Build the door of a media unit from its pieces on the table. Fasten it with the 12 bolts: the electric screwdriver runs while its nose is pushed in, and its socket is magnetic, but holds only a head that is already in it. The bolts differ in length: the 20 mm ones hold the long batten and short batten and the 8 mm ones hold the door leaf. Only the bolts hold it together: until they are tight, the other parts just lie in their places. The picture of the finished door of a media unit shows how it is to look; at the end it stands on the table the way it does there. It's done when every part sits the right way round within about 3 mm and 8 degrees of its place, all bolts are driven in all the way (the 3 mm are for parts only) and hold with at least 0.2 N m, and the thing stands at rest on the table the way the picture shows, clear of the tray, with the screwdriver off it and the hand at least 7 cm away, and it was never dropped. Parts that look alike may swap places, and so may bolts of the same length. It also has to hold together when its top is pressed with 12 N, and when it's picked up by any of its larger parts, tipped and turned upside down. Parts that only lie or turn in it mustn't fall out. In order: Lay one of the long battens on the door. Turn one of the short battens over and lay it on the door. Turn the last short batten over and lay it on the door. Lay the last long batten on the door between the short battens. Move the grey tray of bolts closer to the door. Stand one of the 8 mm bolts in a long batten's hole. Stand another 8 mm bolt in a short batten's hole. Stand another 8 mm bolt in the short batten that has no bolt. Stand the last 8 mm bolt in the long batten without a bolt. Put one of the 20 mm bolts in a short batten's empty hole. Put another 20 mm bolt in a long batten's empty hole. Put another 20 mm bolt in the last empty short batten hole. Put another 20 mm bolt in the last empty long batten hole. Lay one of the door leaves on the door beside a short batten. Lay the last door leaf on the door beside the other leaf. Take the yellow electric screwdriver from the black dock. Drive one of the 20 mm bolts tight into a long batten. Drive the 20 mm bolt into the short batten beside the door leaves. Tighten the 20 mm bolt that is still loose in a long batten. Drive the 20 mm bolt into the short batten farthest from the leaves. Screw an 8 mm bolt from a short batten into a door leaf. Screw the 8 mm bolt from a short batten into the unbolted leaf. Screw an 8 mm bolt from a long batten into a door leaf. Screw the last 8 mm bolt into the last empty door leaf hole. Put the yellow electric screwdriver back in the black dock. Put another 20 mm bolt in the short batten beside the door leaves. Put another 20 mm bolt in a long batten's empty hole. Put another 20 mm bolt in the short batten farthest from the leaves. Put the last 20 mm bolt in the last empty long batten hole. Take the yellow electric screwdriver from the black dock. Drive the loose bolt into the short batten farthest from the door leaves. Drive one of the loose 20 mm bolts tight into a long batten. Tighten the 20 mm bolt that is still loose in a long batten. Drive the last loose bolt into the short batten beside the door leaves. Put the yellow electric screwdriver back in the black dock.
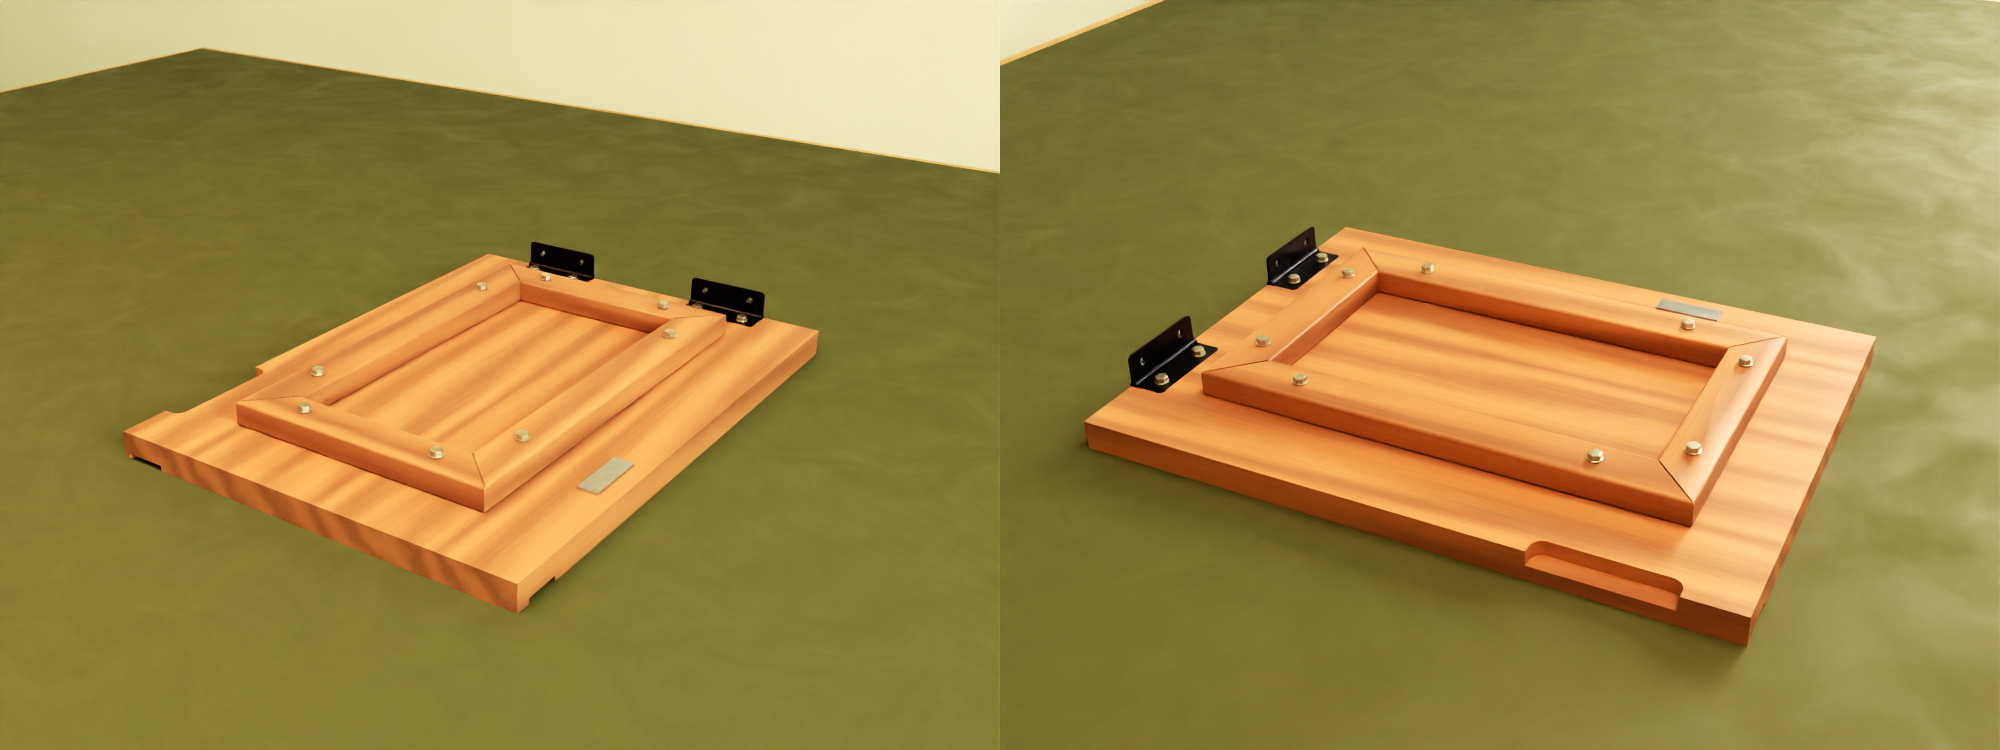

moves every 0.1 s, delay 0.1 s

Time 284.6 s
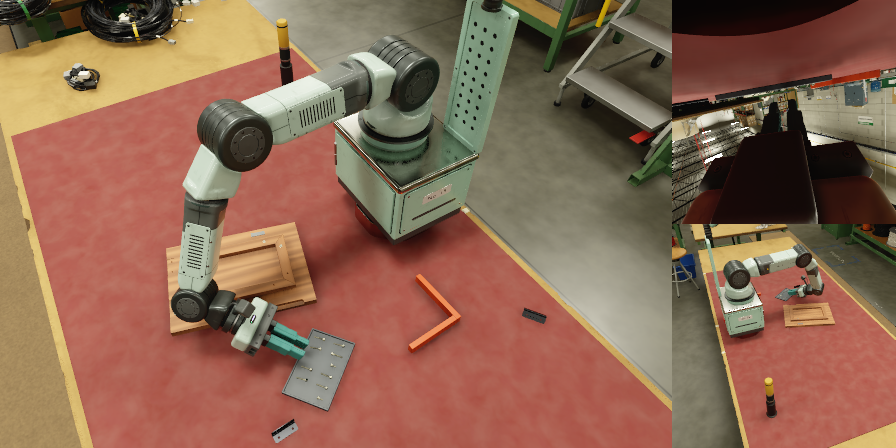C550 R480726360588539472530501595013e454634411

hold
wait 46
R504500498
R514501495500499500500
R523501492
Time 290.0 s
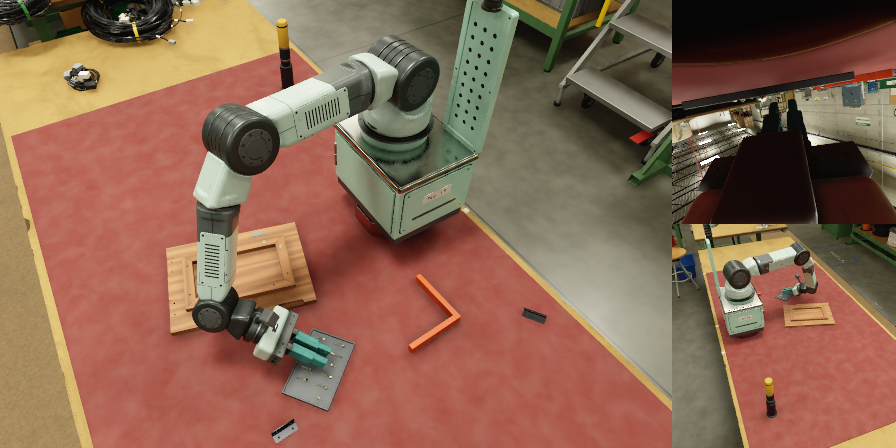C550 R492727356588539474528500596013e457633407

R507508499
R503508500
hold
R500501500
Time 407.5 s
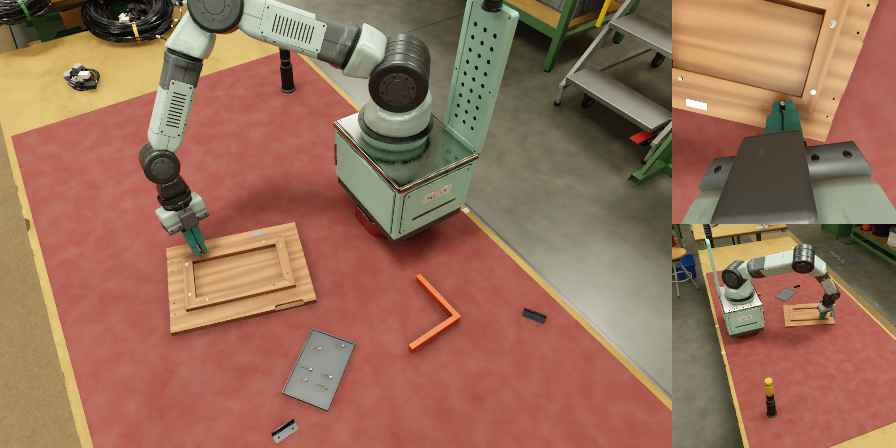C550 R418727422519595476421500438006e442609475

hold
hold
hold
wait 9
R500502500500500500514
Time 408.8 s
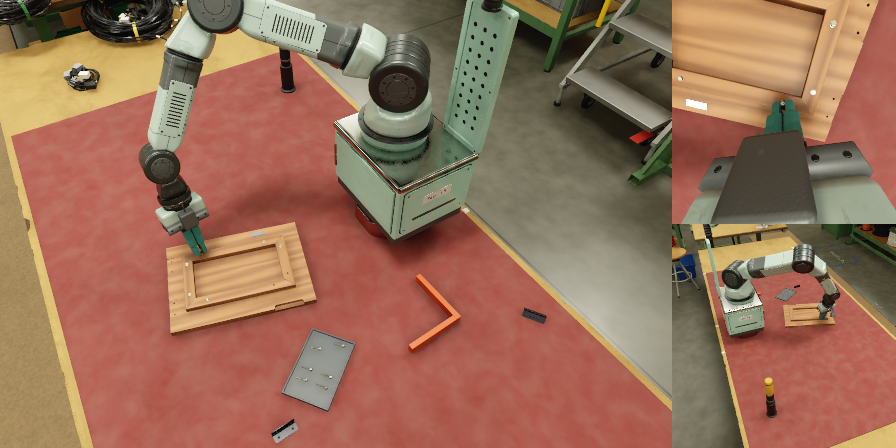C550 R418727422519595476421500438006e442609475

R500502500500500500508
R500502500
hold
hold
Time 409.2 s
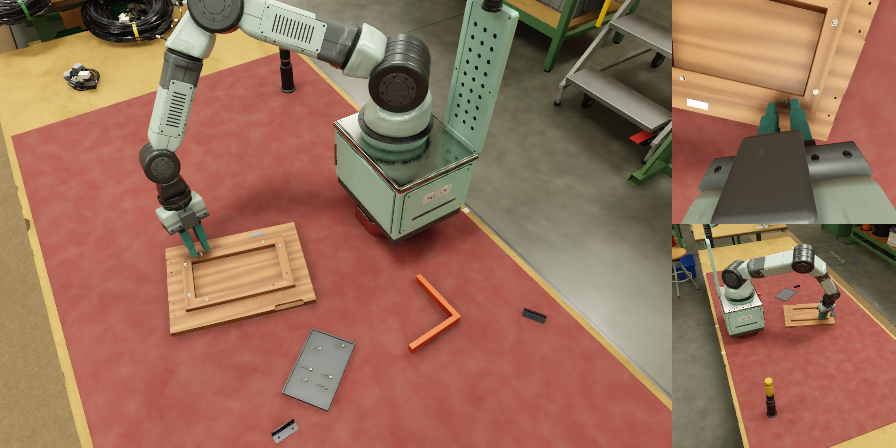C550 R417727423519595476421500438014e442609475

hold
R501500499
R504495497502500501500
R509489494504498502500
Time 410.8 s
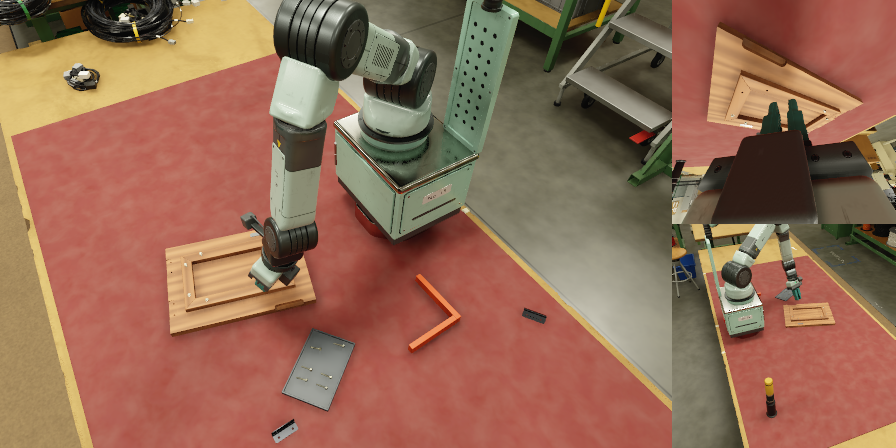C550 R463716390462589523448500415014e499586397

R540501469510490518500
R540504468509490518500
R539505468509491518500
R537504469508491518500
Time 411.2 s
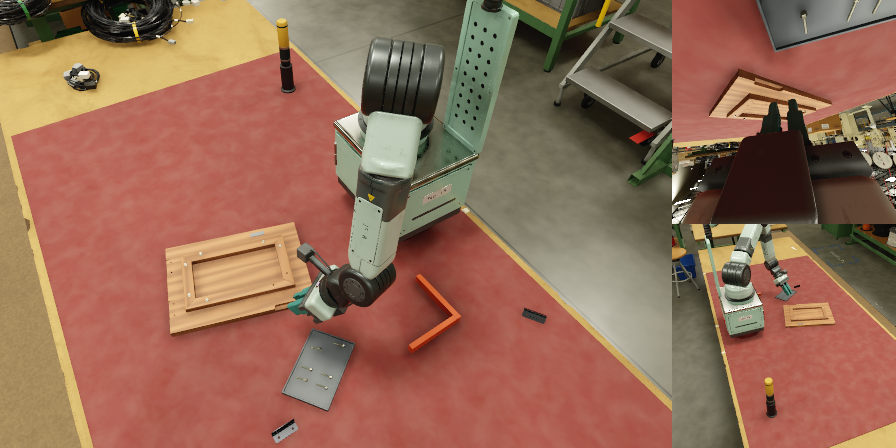C550 R479717377437573528460500408014e523596385

R539504468507491519500
R539504469507491519503
R536508472506492517500
R531513478504493514500
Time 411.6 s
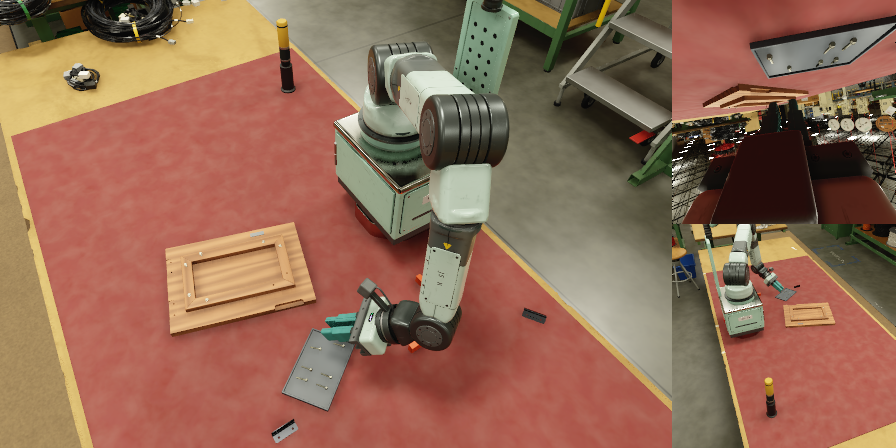C550 R494718365419553525470500404017e539608380

R518517487502495508496
R508519495501498504500
R501513499
hold
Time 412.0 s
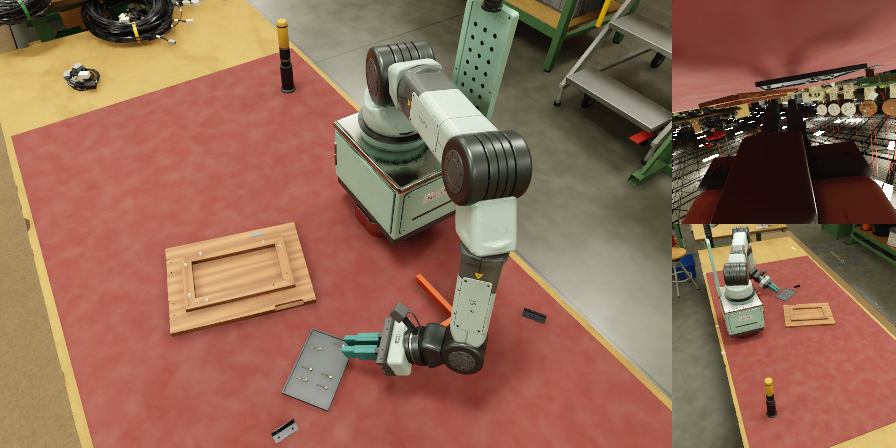C550 R501726361413543522475500403013e549624377

hold
hold
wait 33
R496500501
R488501503
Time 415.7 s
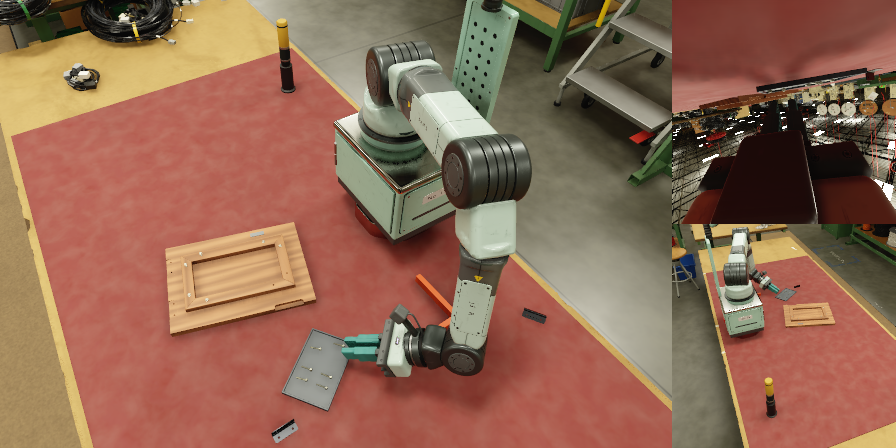C550 R500726361413544522475500403013e549624377

R478501505
R471502507
R471503508
R477504506
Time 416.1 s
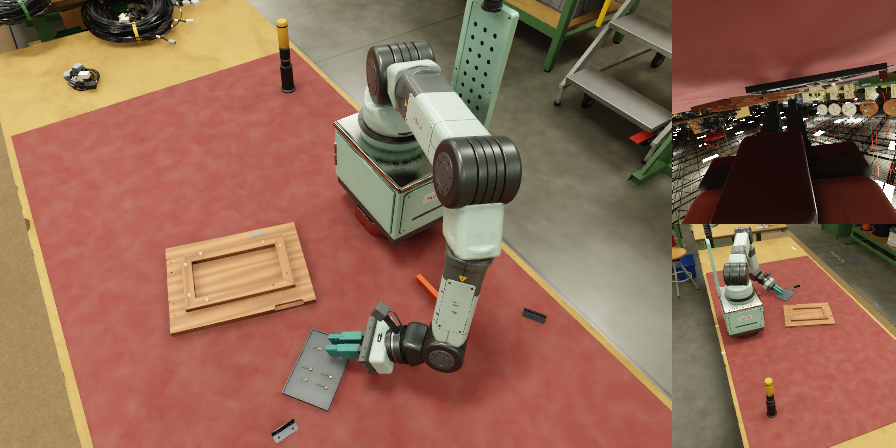C550 R490727363413544522475500403013e544624376

R485505504
R492508503
R496508502
R498505501
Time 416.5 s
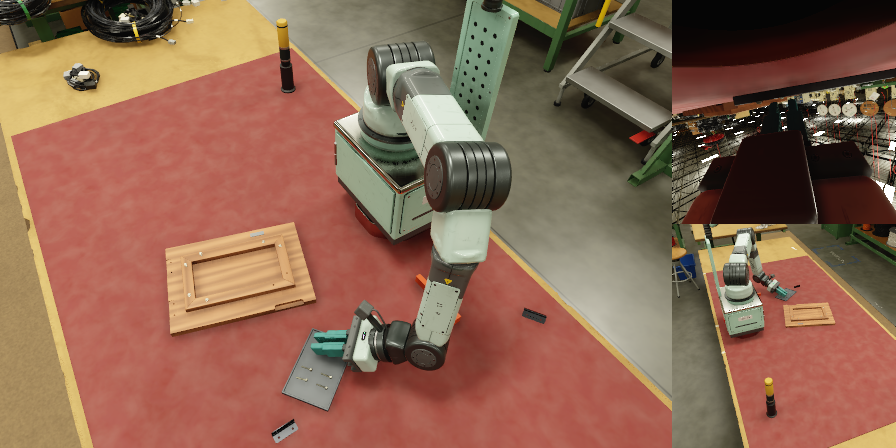C550 R485729365413544522475500403013e543625376

hold
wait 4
R501500499
R502501499
hold
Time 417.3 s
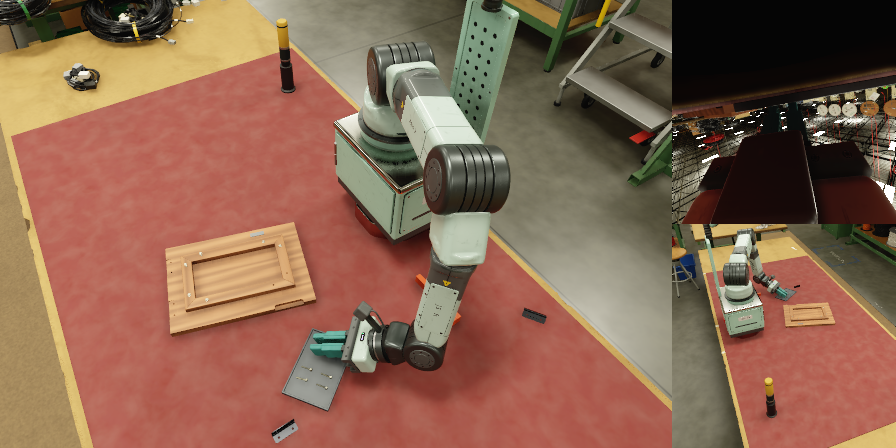C550 R485730365413544522475500403013e543626376

R501501500
R500501500
R500502500
hold
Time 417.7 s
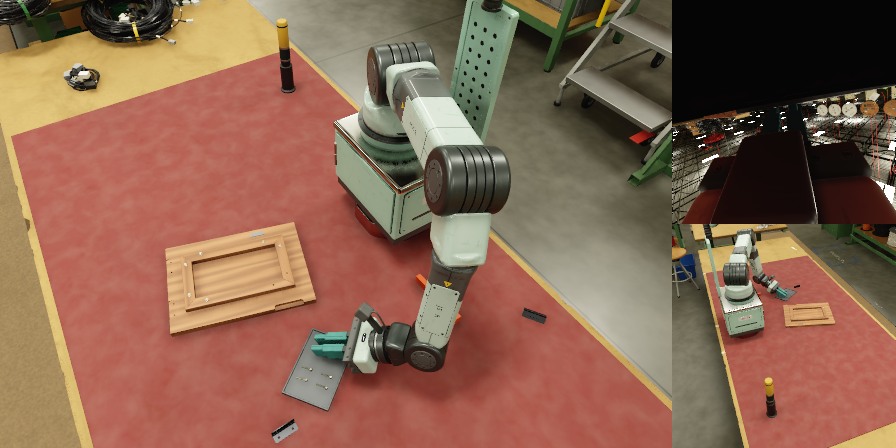C550 R485730364413544522475500403013e543627376

R500501500
R500501500
hold
R500502500
R500502500500500500487
R500501500
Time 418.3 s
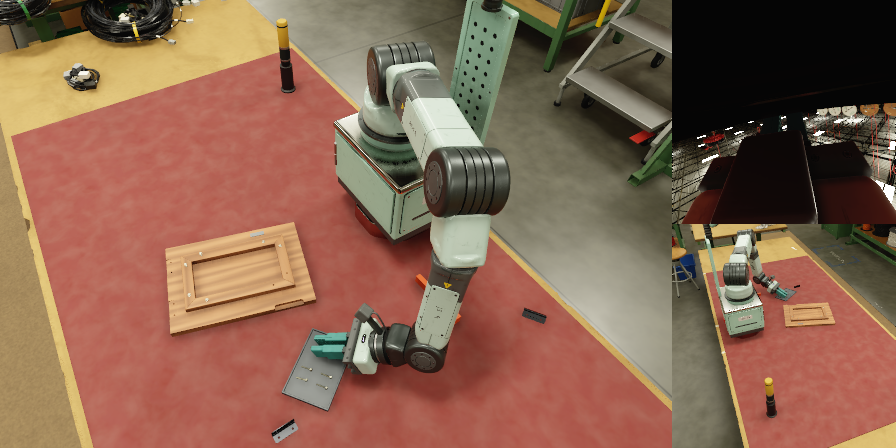C550 R485731364413543522475500403012e543627375

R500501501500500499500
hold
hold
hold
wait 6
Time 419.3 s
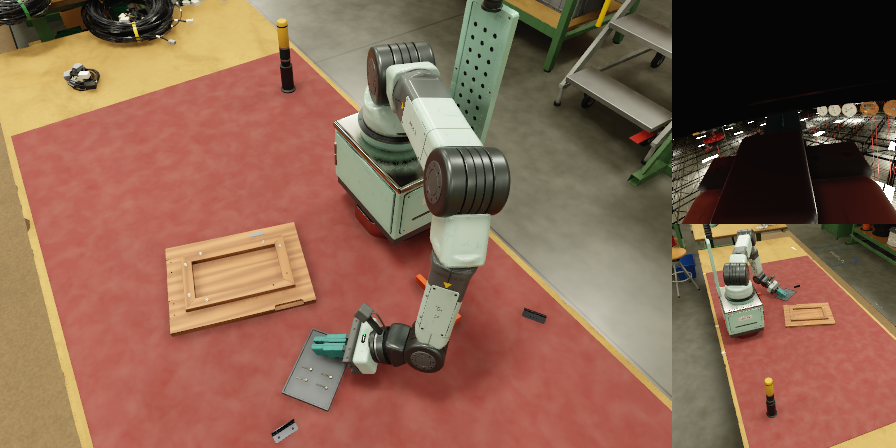C550 R485731364413544522475500403006e543627375

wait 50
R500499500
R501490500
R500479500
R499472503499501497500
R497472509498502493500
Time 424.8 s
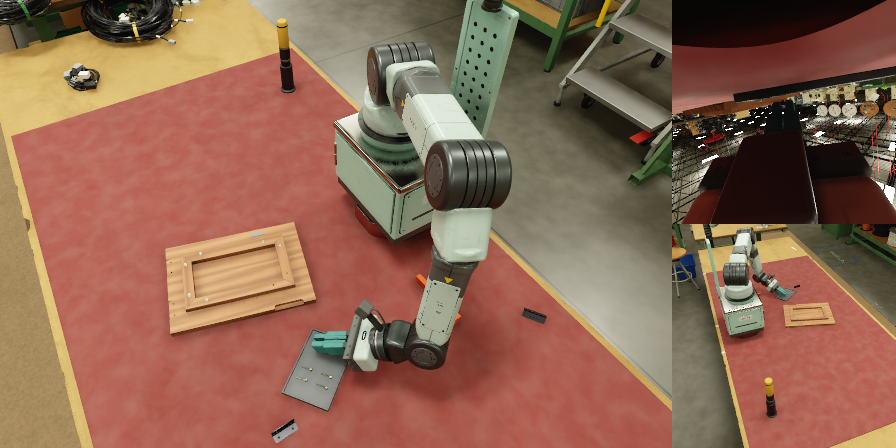C550 R485725365413544522475500403006e542619377

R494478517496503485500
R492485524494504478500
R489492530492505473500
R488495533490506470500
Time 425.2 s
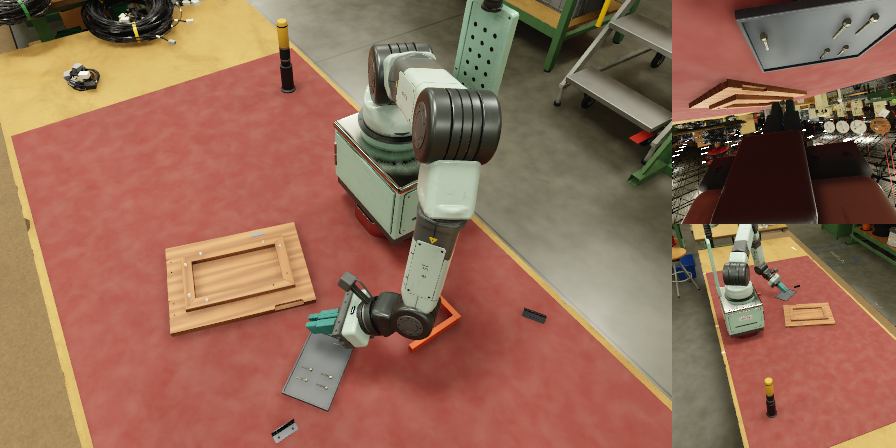C550 R483717372427565522471500404006e529598384

R486497535489507469500
R488499533489506470500
R488501532489506471500
R489502529489505473500e436481541
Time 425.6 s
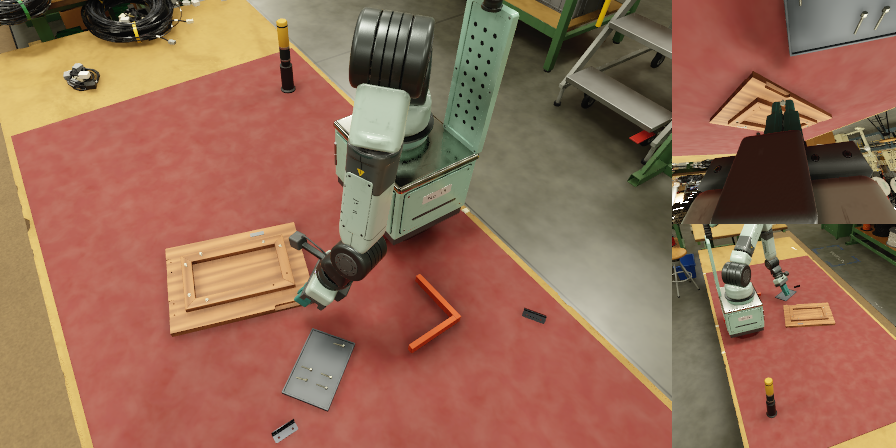C550 R477716386463592514463500407006e505582398

R490502526490505477500
R492503522491504480500e437496547
R494503519491504482500
R494503518491503483500
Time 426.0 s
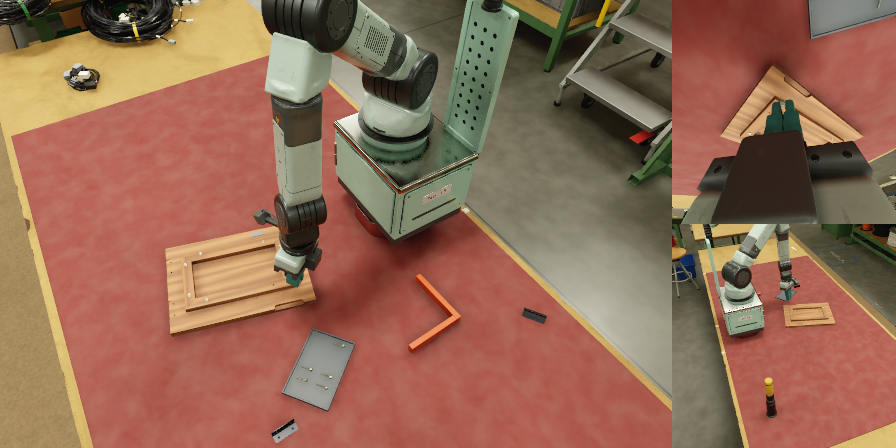C550 R474717397495600503457500410006e479579417

R494503519491503483500e437515570
R494503519491504483500
R493504517491504484500e452527575
R494507512493503488500
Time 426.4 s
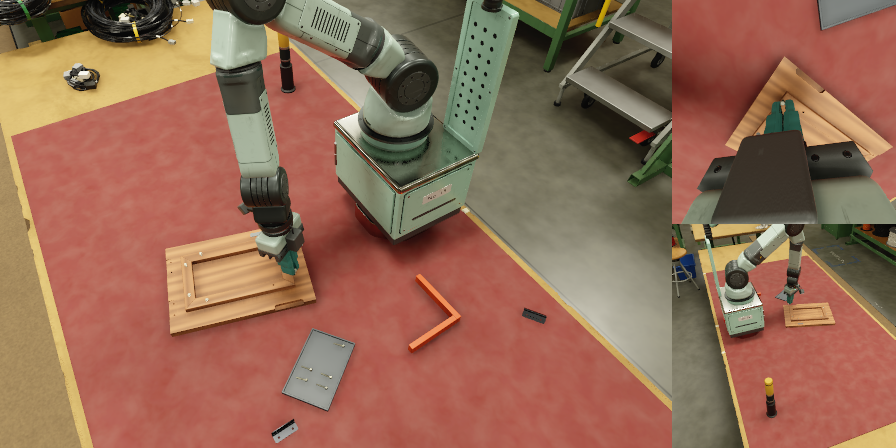C550 R471718404518598490452499412006e455587446

R498510507496501493500
R499508503
hold
hold
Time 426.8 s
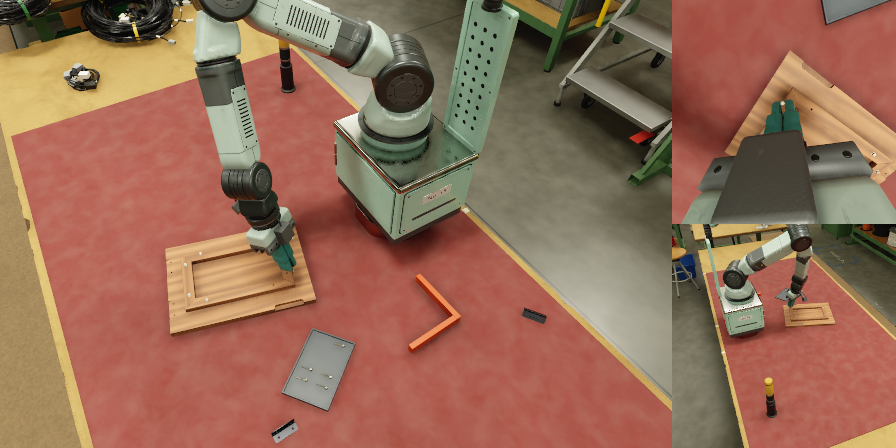C550 R470721407527595484451499413006e450593454

hold
hold
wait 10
R497502501
R494504503
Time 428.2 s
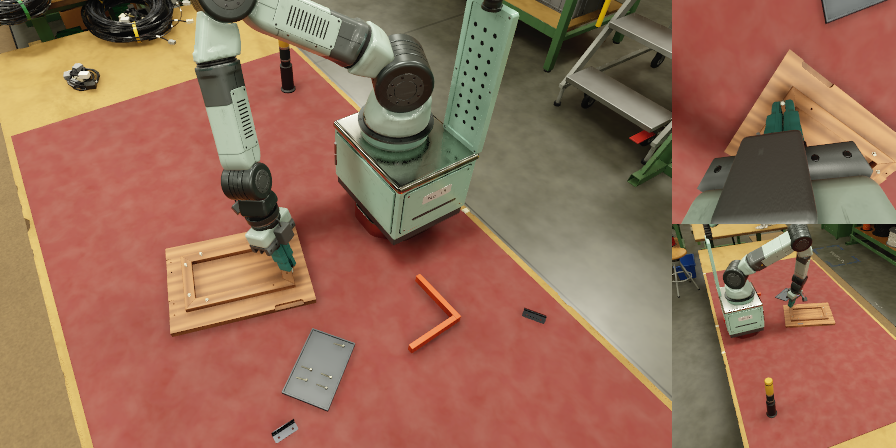C550 R469721407526595485451499413006e450593454

R492505504
R492505504
R495503502
R498501501
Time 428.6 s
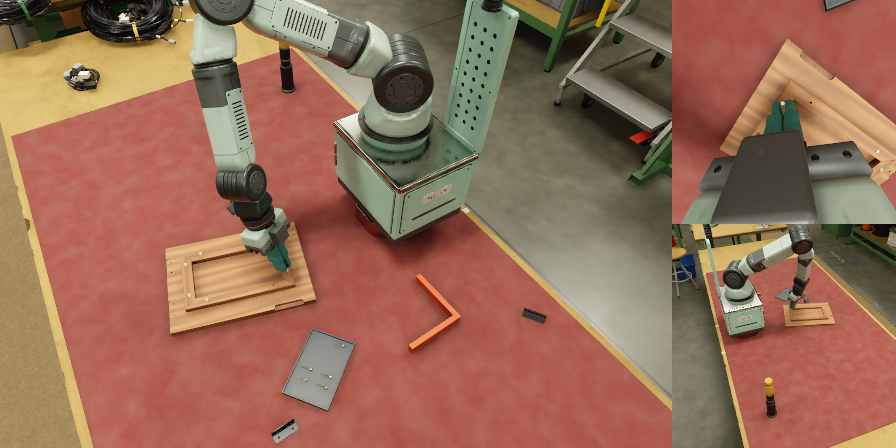C550 R467723408526595484451499413006e448595456

hold
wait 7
R500501500500500501500
hold
R500501500
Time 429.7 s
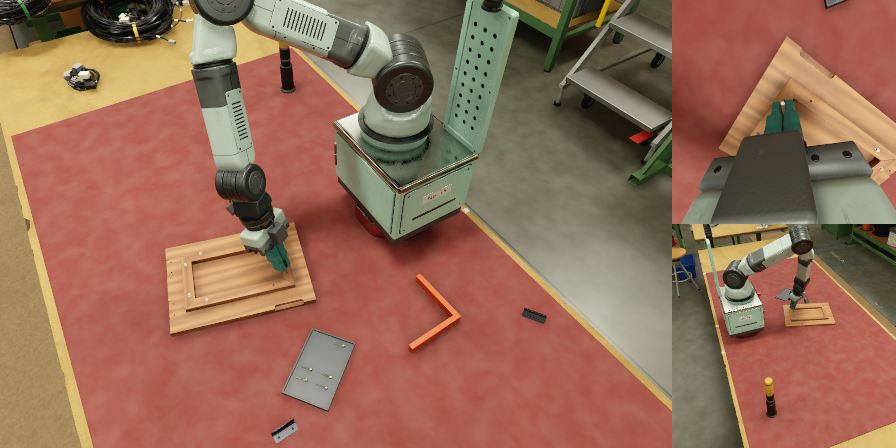C550 R466724408526595485451499413006e449595455

hold
R500501500
R500501500
R500502500
hold
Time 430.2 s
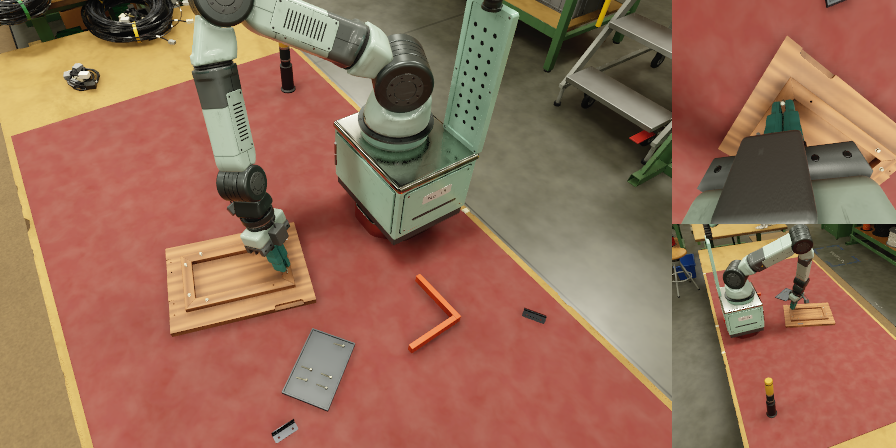C550 R466724408525595485451499413006e449595455

R500501500
R500501500
R500502500
hold
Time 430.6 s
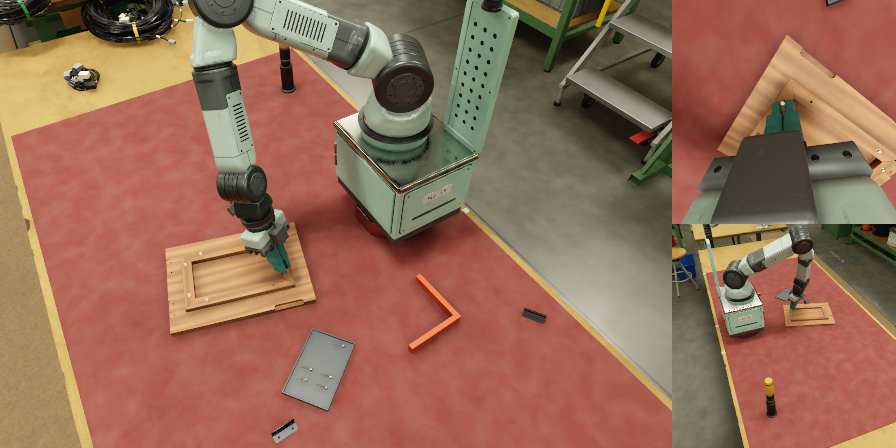C550 R466725408525595485451499413006e448596454

R500501500
R500501500
R500502500
hold
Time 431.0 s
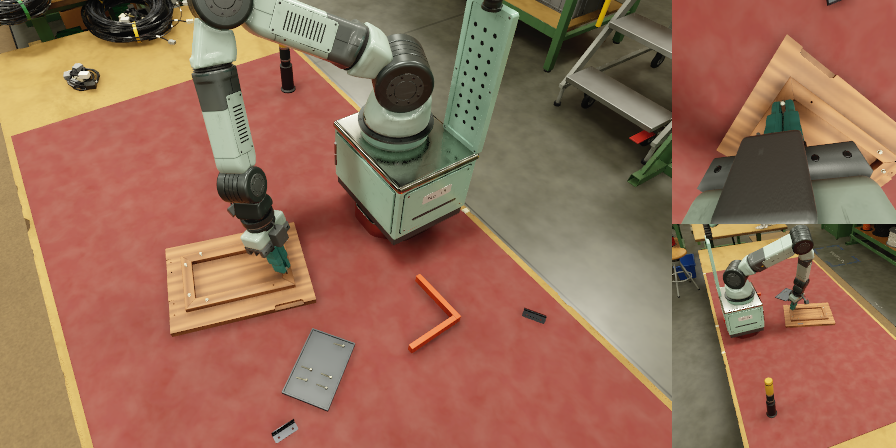C550 R466725408525595485451499413006e448596454

R500501500
R500501500
R500502500
hold
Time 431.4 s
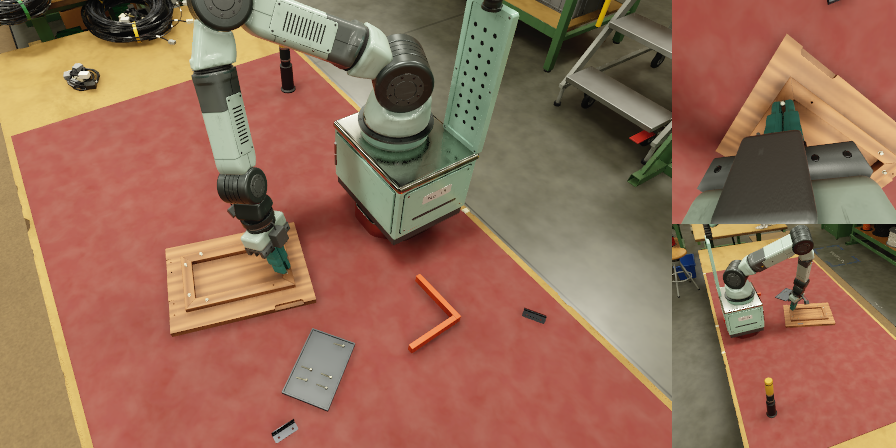C550 R466726408525595485451499413006e448596454

R500501500
R500501500
R500502500
hold
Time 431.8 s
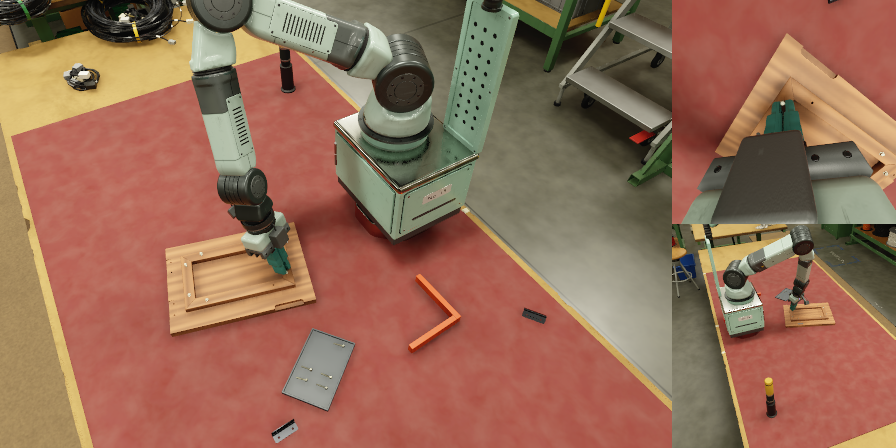C550 R466726408525595485451499413006e448597453

R500501500
R500501500
R500502500
hold
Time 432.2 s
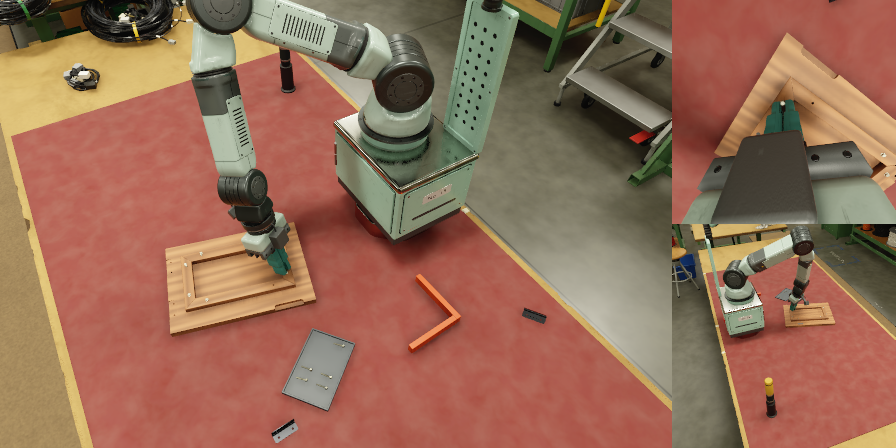C550 R466727408525595485451499413006e448597453

hold
R500502500
hold
hold
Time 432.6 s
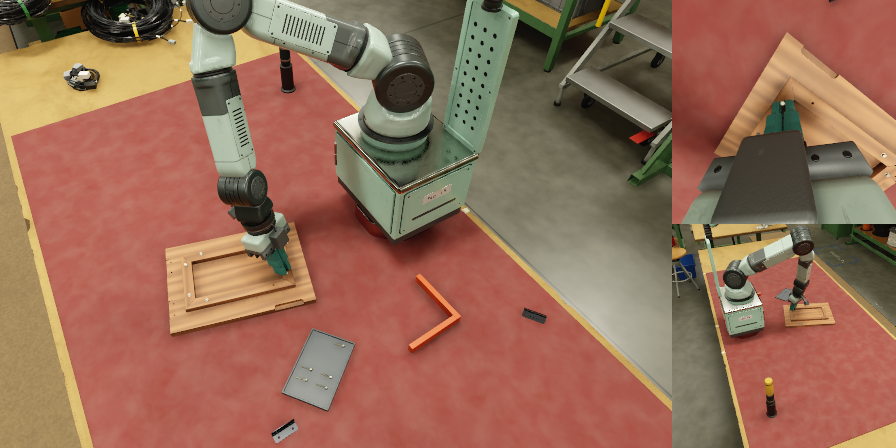C550 R466727408526595485451499413006e448597453

hold
hold
hold
hold
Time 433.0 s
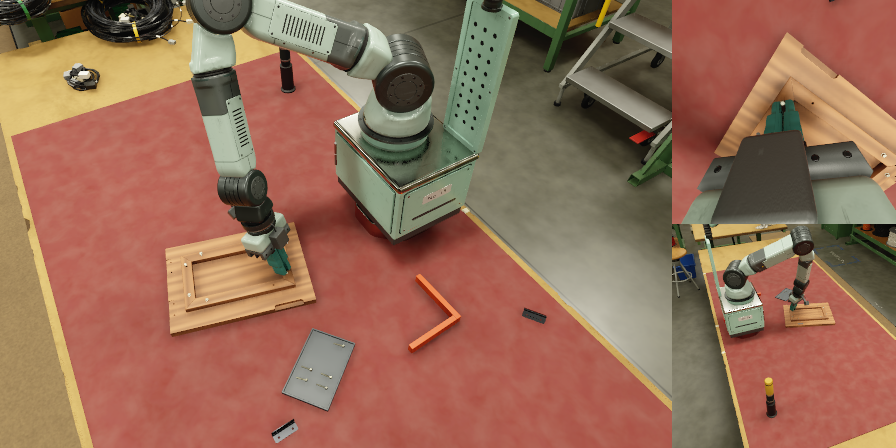C550 R466727408526595485451499413006e448597453

hold
hold
hold
hold
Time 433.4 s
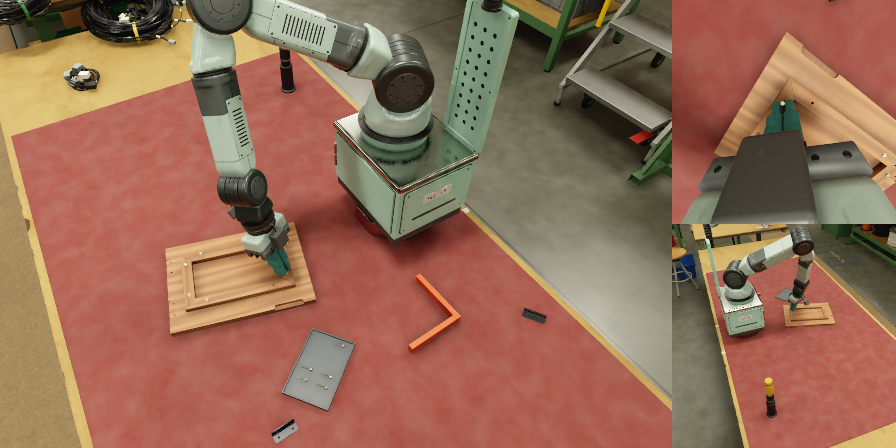C550 R466727408525596485451499413006e448597453

hold
hold
hold
hold
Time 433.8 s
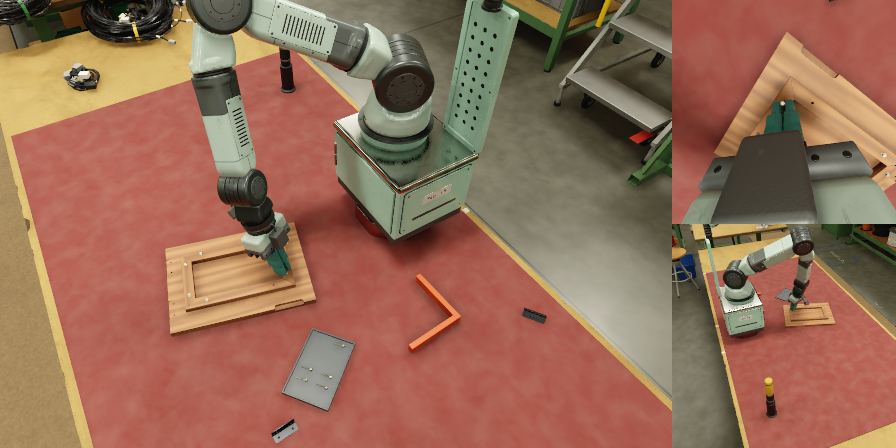C550 R466727408525596485451499413006e448597453

hold
hold
hold
hold
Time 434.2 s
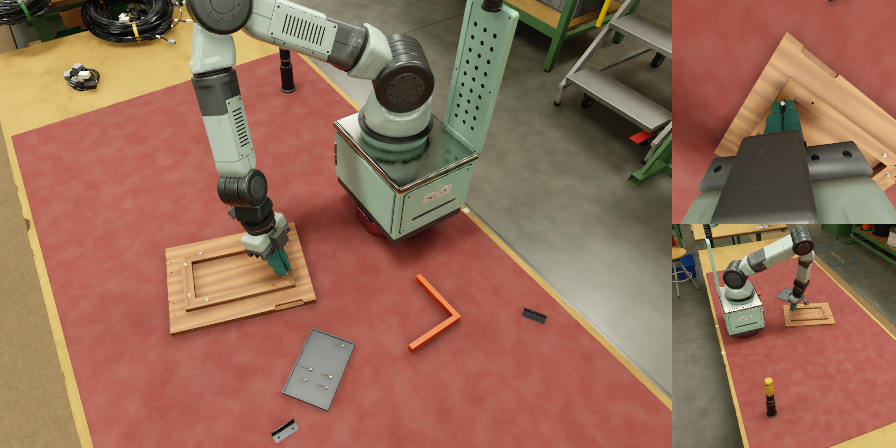C550 R466727408525596485451499413006e448597453

hold
hold
hold
hold
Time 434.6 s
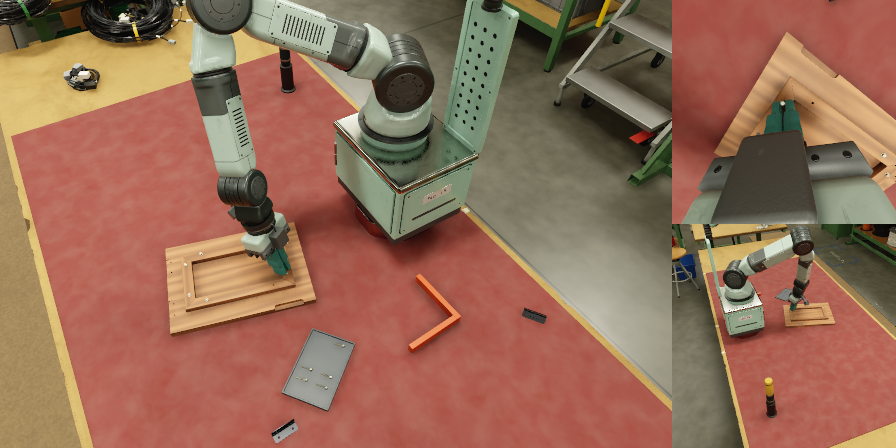C550 R466727408525596485451499413006e448597453

hold
hold
hold
hold
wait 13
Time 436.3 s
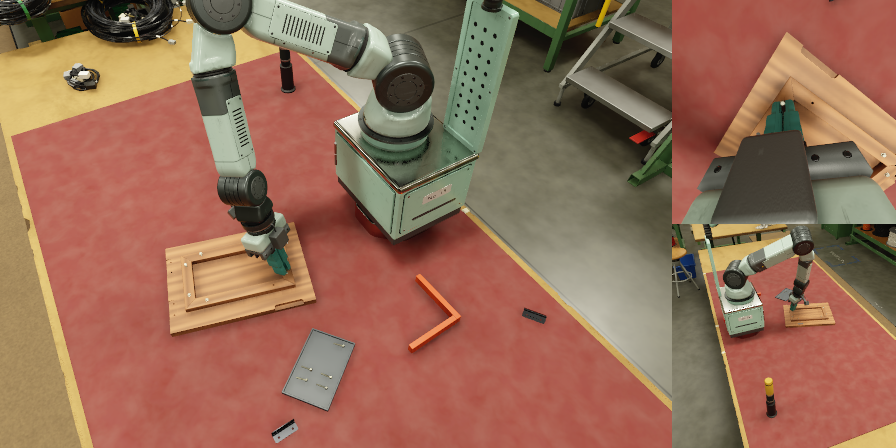C550 R466727408525596485451499413006e448597453

hold
hold
hold
hold
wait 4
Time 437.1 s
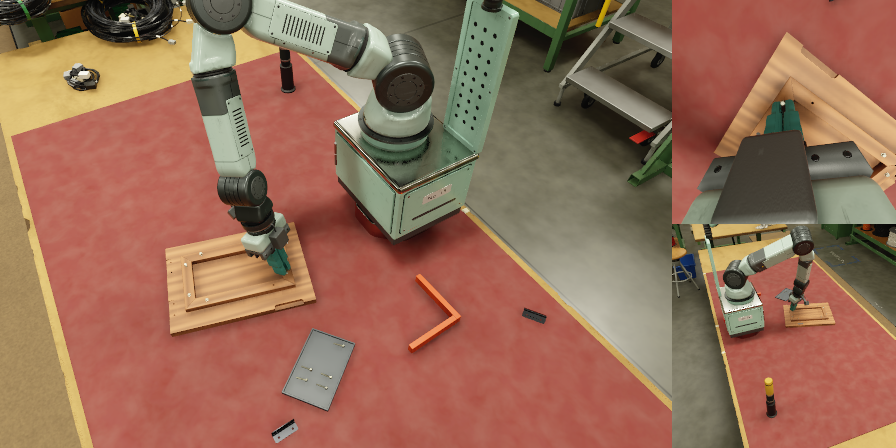C550 R466727408525596485451499413006e448597453

hold
hold
hold
hold
hold
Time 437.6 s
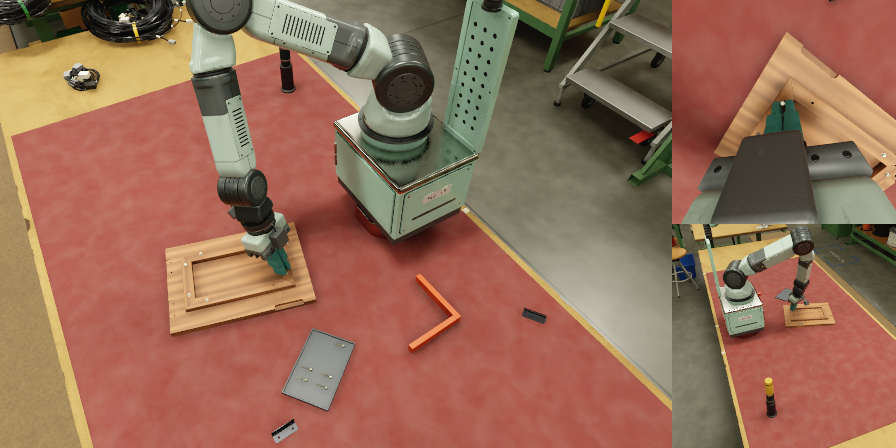C550 R466727408525596485451499413006e448597453

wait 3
R500502500500500500514
R500502500500500500508
hold
hold
R502501501
